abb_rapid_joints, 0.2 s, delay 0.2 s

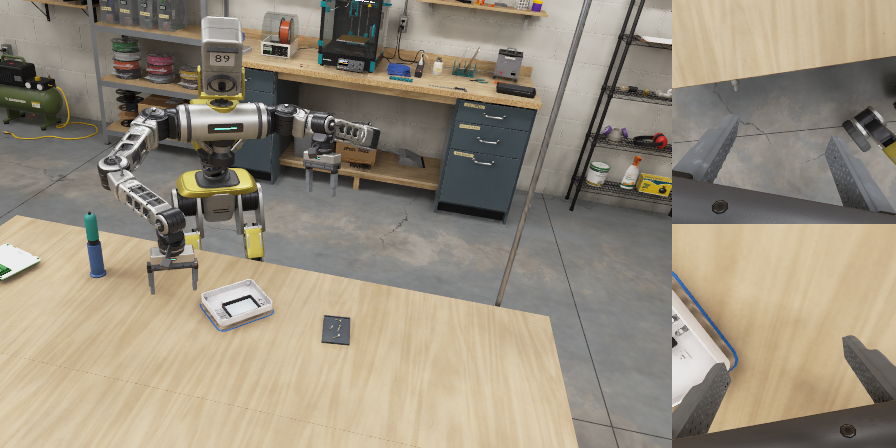R joints 80 30 -85 59 82 -85 32, 575 -233 92, 0 -1 -100, -4 -100 1, 100. L joints 81 59 -59 120 88 -105 4, 406 243 265, 21 -2 -98, -79 -60 -15, 77. Torso joints 378. Base. Camera 1866 -330 1036, -80 35 -49, 35 93 9
T_ROB_R: MoveAbsJ [80.1,29.8,-85.3,59.2,82.1,-85.4,31.7], vmax, fine, tool0;
T_ROB_R: g_MoveTo 100.1;
T_ROB_L: MoveAbsJ [81.4,59.4,-59.2,119.9,88.0,-105.4,4.3], vmax, fine, tool0;
T_ROB_L: g_MoveTo 77.5;
Set_torso [377.8];
Set_base [0.0,0.0,0.0];

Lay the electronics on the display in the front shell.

T_ROB_R: MoveAbsJ [79.7,31.9,-84.9,60.6,82.1,-86.0,32.4], vmax, fine, tool0;
T_ROB_L: MoveAbsJ [81.5,57.4,-59.6,118.9,87.3,-105.6,3.7], vmax, fine, tool0;
Set_base [0.0,0.0,-11.9];
